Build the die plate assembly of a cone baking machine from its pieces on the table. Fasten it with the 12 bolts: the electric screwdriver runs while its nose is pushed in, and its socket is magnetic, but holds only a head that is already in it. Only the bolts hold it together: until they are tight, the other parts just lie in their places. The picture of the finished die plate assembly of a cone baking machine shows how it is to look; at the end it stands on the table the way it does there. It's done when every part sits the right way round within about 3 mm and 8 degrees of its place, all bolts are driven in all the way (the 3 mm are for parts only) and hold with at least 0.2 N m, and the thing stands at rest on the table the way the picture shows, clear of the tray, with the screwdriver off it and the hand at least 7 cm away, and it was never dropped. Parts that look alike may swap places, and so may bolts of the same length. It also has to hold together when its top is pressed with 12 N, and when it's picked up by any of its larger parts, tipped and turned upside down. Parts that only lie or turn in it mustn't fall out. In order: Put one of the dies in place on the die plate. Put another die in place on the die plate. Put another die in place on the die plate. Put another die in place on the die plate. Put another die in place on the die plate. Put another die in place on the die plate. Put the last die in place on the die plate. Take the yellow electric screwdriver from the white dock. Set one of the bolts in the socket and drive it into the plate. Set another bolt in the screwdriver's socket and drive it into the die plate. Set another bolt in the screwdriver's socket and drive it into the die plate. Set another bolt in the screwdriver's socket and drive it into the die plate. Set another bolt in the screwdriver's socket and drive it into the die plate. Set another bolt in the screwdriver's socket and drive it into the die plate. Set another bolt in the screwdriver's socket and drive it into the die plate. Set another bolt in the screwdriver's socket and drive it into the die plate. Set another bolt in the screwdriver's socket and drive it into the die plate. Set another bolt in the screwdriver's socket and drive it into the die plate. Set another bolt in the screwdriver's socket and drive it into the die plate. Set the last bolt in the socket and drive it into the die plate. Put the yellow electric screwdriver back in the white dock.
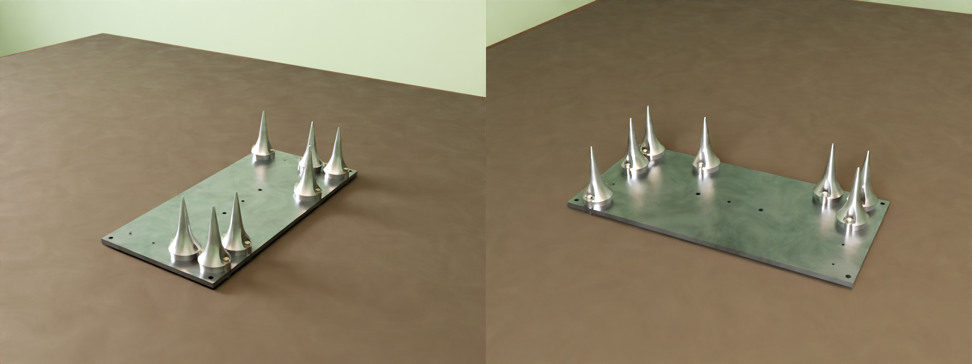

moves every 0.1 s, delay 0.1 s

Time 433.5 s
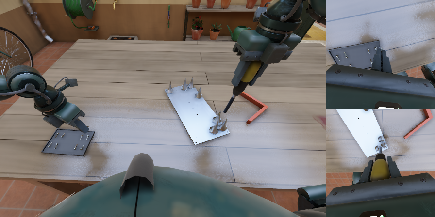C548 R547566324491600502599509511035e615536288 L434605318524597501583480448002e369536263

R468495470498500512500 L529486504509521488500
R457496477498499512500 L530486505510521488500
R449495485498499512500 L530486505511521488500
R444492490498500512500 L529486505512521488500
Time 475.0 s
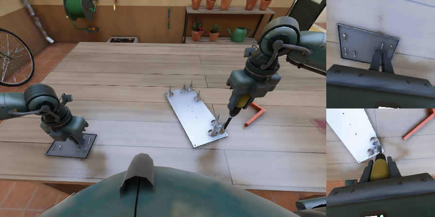C548 R554590326499600503599500511035e618544284 L423620313499600498600500491007e370543264

hold
R500505500
hold
hold
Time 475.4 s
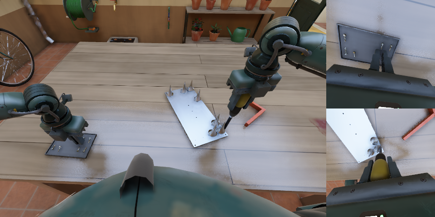C548 R554590326500600503599500511035e618547285 L423619313499600498600500491007e370543264

hold
R500504500
hold
R500505500 L500501501
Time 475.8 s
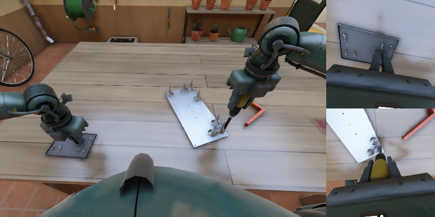C548 R554590326500600503599500511035e618547285 L423619313499600498600500491007e370543264

L500502502
L501503503
L501503504
L501504505
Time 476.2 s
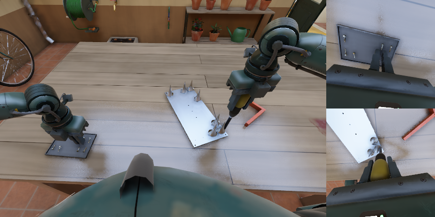C548 R554590326500600503599500511035e618547285 L423620314499600498600500491007e370543265

L500504505
R500505500 L500505503
L500504501
L500504501
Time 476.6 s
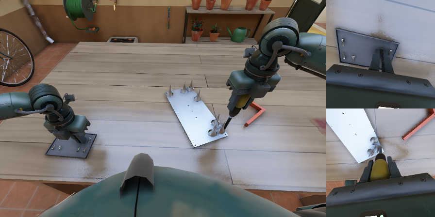C548 R554590326500600503599500511035e618547285 L423622315500600498600500491007e371544266

hold
hold
hold
hold
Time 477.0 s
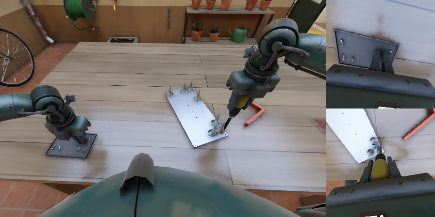C548 R554590326500600503599500511035e618547285 L423622316499600498600500491007e371544266

R500505500
hold
hold
L501502500500500500497
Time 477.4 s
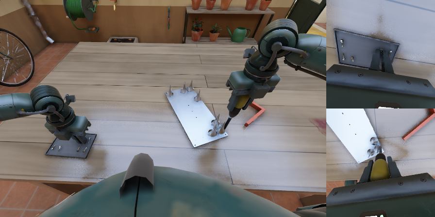C548 R554591326500600503599500511035e618547285 L423622316500600498600500491007e371544266

hold
hold
R500505500 L498502500499499500497
hold
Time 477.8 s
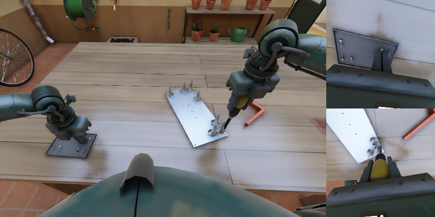C548 R554591326499600503599500511035e618547285 L423622316500600498600500491002e371544267

L499502500500500500500
hold
hold
hold
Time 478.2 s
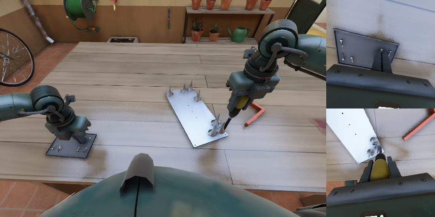C548 R554591326499600503599500511035e618547285 L423622316500600498600500492002e371544266

hold
hold
R500505500
hold
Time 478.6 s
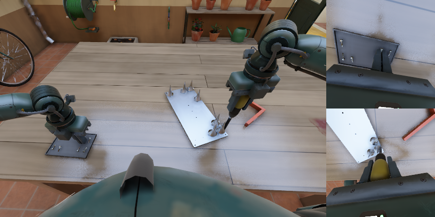C548 R554591326499600503599500512035e618547285 L423622316500600498600500492002e371544266

hold
hold
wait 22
R500503500 L500501500
R500499501 L500498500
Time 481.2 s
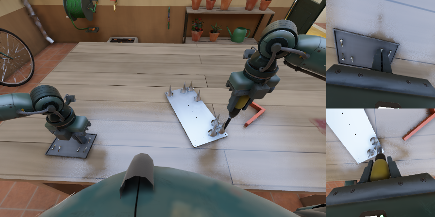C548 R554591326499600503599500511035e618547284 L423622316500600498600500492002e371544266

R501493501 L501495500500501500500
R501484501 L504490501500504498500
R501474500 L509487501501508495500
R498466498 L515485502502513492500
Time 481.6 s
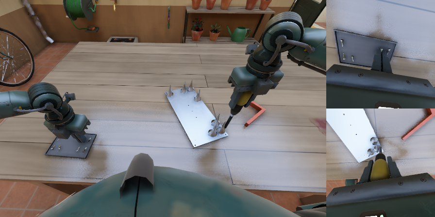C548 R554586326499600503599500511035e618546285 L424619316502600498599498488002e371544266

R496465495500500501500 L520486504503517490500
R494469486500500504500 L524485505504520489500
R491476476499500506500 L526485504505522488500
R483484469498500508500 L527485504506523487500
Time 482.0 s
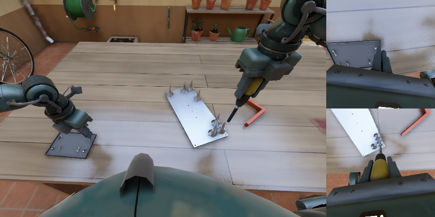C548 R552573322496600503599504511035e617543286 L433613317516599500592485463002e371543265

R474490468498500510500 L527487505507522487500
R464493473498500511500 L526487505509521487500e501499501
R456493480498500512500 L526486504510521488500
R448493489498500513500 L525485504511521488500
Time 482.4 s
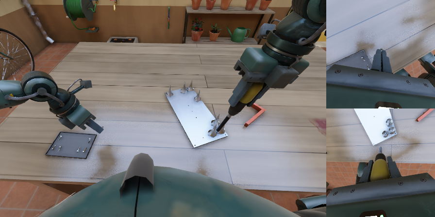C548 R540569310482598501598518511035e618542285 L444608319534594503571476434002e371544265

R444493496498500513500 L525486504511521488500
R443492499498500512500 L525485505512520488500
R443492501498500512500 L525485505514519488500
R443493503498500513500 L525484504515519488500
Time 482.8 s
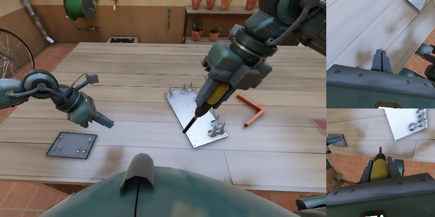C548 R517566308465594498593535510035e608544297 L454602320551586505544479413002e371545266

R445494507498500513500e469504524 L525484504515518489500
R453494517499500513500 L524484505513515490500e503505505
R463494527499500512500 L521485504511512492500
R474494533499500511500 L517485504509509494500
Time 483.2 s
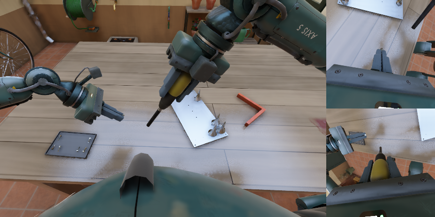C548 R495562315448585495585552510035e594546308 L465594322566575508517495402002e373548268

R482497533499500509500 L514489502506505496500
R489497527500500507500 L509492501502502498500
R494499517500500505500 L505495500
R497499508 L502497500500500500500
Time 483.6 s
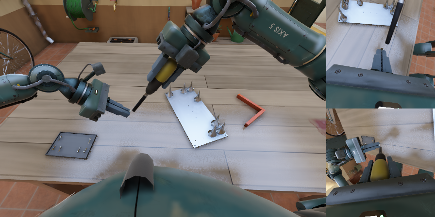C548 R489561325440579494579561509035e590549310 L469591323569572508512499401002e374548270

hold
hold
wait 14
L500499500
L501498500
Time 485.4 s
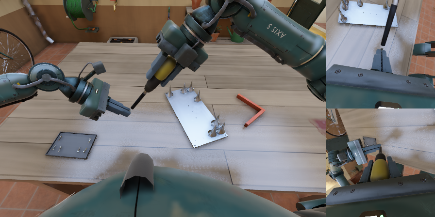C548 R489561326439579494579561509035e590549310 L469591323569572508513499401002e374548270

L502497501
L502496501
L502495501
L503495500
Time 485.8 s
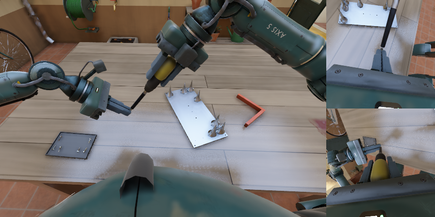C548 R489561326439579494579561509035e590549310 L470589323569572508513499401002e374548271

L503496499
L503496500
L504494500
L504495501
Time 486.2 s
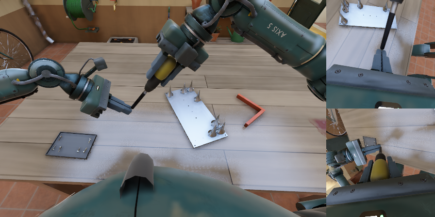C548 R489561326439579494578561509035e590549310 L471588323569572508513499401002e375547271

L505494500
L504494500
L504495500
hold
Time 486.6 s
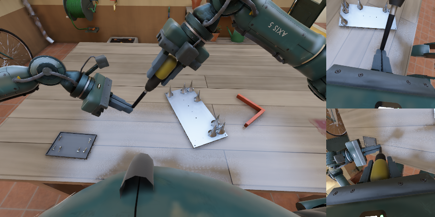C548 R489561326439579494578561509035e590549310 L472587323568573508513499401001e375546272

hold
L501498500
L501499500
L500500500
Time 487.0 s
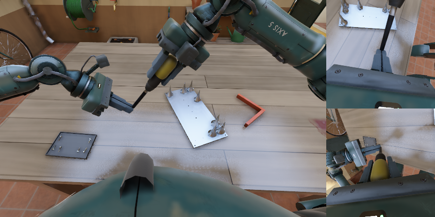C548 R489561326439579494579561509035e590549310 L472587323568573508513499401002e375546272

hold
L501499500
L501499500
L500500500
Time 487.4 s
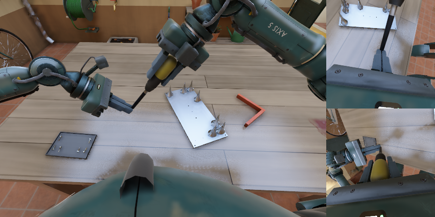C548 R489561326439579494579561509035e590549310 L472587323568573508513499401001e375547272

L499500500
L499501500
hold
hold
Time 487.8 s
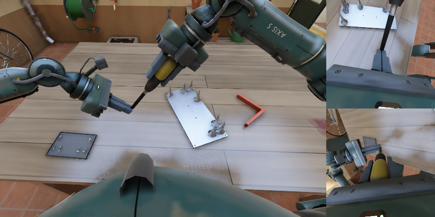C548 R489561326439579494579561509035e590549310 L471588323569572508513499401001e375547272

hold
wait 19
L500500500500500500514
L500500500500500500508
hold
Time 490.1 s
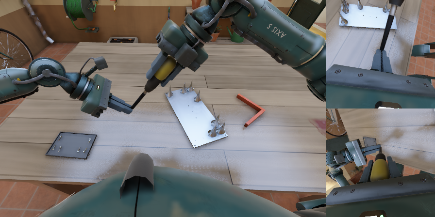C548 R489561326439579494579561509035e590549310 L471588323569572508513499401007e375547272

hold
R501498500 L499501499
R503495501 L495502499501502501500
R506493506500500498500 L489504498504504503500
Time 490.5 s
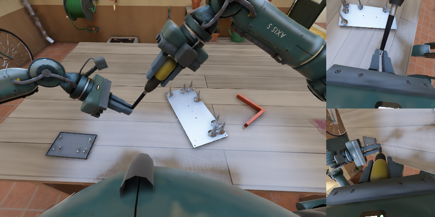C548 R489561326439579494579561509035e590549310 L471588323568572508511500401008e374547271

R508493513501500495500 L482507497508508506500
R509495522502500491500 L477512495512514510500
R510498534502501487500 L472517493515521514500
R510501545502501484500 L469520491517525517500
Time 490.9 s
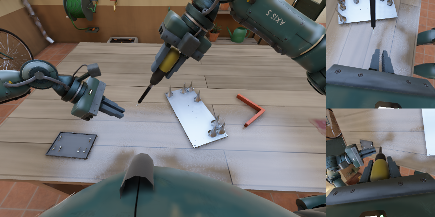C548 R493559333447585495584553510035e588545311 L463592322562578508496513401008e373547268

R509504551503500482500 L468520492517528518500
R507506552504500481500 L468520492516531518500e496495494
R507507554504500480500 L468519492515532518500
R506508552504500480500 L467519492513533518500
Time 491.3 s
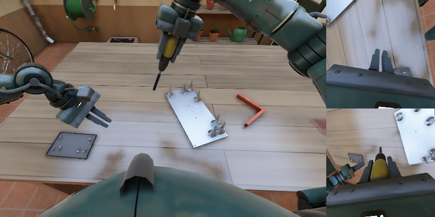C548 R497562354471596498595529511035e575537317 L449600318543590506451529418008e371546265

R505509547503500482500 L467518492511533518500
R504513538503501485500 L467519492509534517500
R504518527503501489500 L467519492507535517500
R502523517502500493500 L468519492505534517500
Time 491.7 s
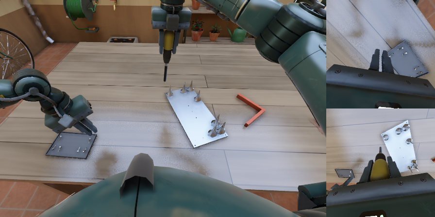C548 R499568373496600502599503511035e553530319 L434609315520598505410520462008e369546262

R501528508 L470518492503533516500
R501529502 L474518493501528513500e499498499
R501526500501500500500 L480517494500521510500
R501519500 L488514497500514506500
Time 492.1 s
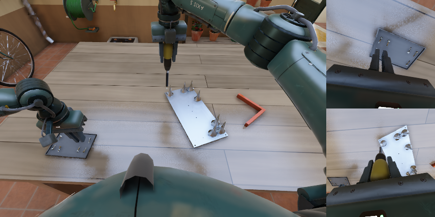C548 R500578375499600502599500511035e552534320 L424615312504600503400504499008e369545261

R500513500 L494511498500507503500
R500508499 L498508500
L500504500
R500500500 L501501500500500500500
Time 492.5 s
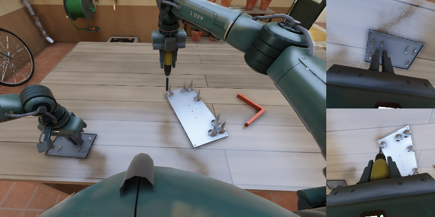C548 R500584375499600503599500511035e553537320 L421619312500600503400500508008e369546261

hold
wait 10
R501500500
R501501500
R502502500
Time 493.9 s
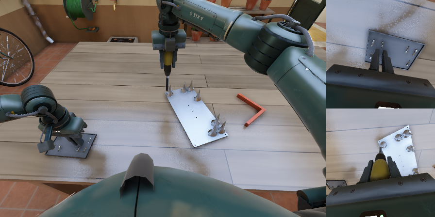C548 R500584375499600503599500511035e554537320 L421619312500600503400500508008e369546262

R501502500
R501502500
R500502500
R501502500
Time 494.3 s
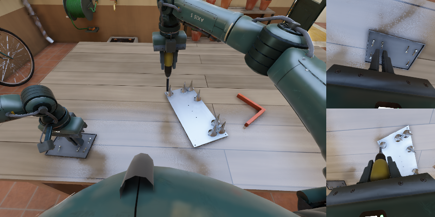C548 R500585375499600503599500511035e554538320 L421619312500600503400500508008e369546262

R501503499
R501504499
R500504499
R500505500
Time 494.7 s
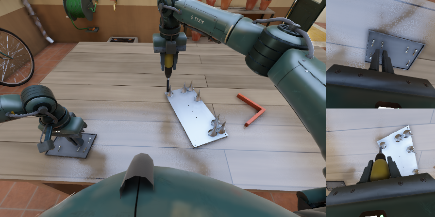C548 R501586375499600503599500511035e555539320 L421619312500600503400500508008e369546262

R500506500
hold
R500505500
R500505500
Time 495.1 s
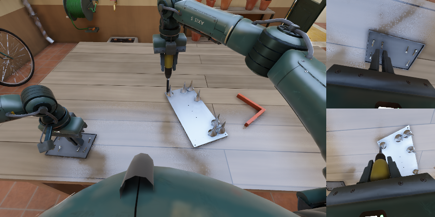C548 R501587375499600503599500511035e555539320 L421619312500600503400500508008e369546262

hold
hold
hold
hold
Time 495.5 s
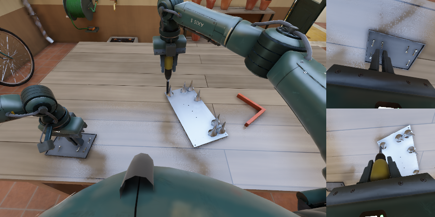C548 R501588375499600503599501511035e555540320 L421619312500600503400500508008e369546262

R500499500
R500501500
R500503500
R500504500
R500505500
R500505500
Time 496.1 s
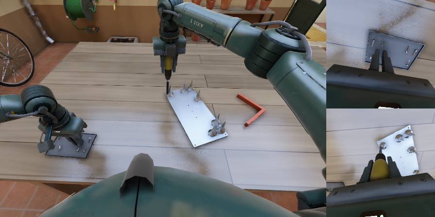C548 R501589375499600503599500511035e554540320 L421619312500600503400500508008e369546262

R500505500
hold
R501505500
R501505500
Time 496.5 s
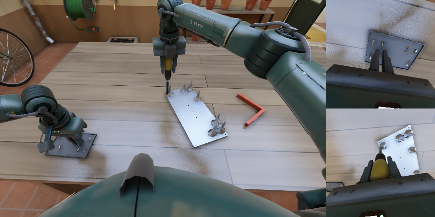C548 R500589375499600503599501511035e555540320 L421619312500600503400500508008e369546262

hold
hold
hold
hold
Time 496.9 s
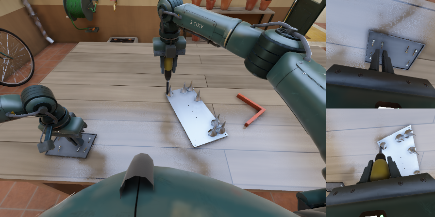C548 R500589375499600503599501511035e555540320 L421619312500600503400500508008e369546262

hold
hold
R501505500
hold
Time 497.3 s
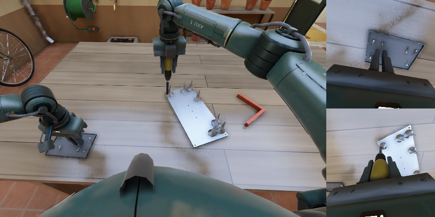C548 R500589375499600503599501511035e555540320 L421619312500600503400500508008e369546262

R501505501
R500505501
R500506500
R500505500500500499500
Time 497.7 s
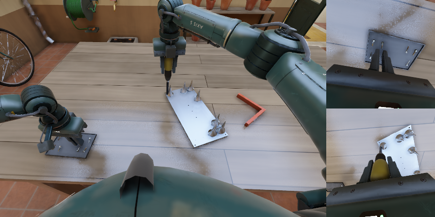C548 R500590375499600503599500511035e554540320 L421619312500600503400500508008e369546262

R501505500 L500501499
L500501498
R501506500 L500502497
L500502497
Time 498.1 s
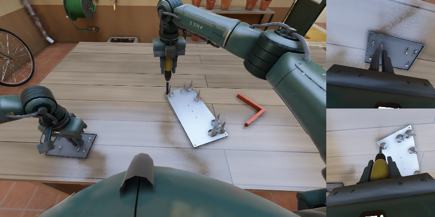C548 R500590375499600503599500511035e554540320 L421619311500600503400500508008e369546262

L500503497
L500504497
L500505497
L500504498499500500500
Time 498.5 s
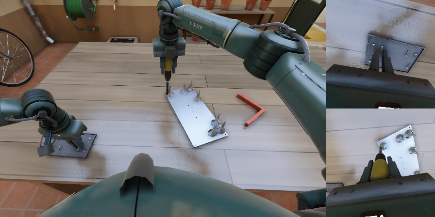C548 R500590375499600503599500511035e554541320 L421621310500600503400500508008e368547261

R501506500 L500504499
L500503500
L500503500
hold
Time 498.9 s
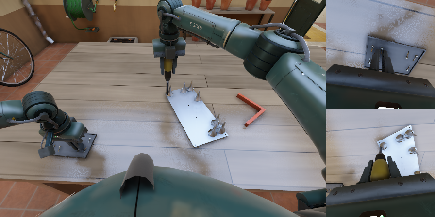C548 R500590375499600503599500511035e554541320 L421622309500600502400500508008e369547261

hold
R501506500
hold
hold
